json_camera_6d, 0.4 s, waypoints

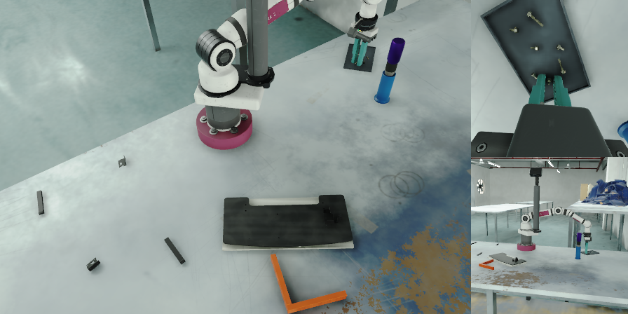R 428 -339 1368, 6 64 76, 67 54 -51, 12. Camera 857, -6 -65 -76
{"arm": {"position": [0.428, -0.339, 1.368], "rotation": [0.741, -0.539, 0.400, 0.669, 0.543, -0.508], "gripper": 0.012}}

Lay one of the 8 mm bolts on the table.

{"arm": {"position": [0.428, -0.339, 1.368], "rotation": [0.741, -0.539, 0.400, 0.669, 0.543, -0.507], "gripper": 0.000}}
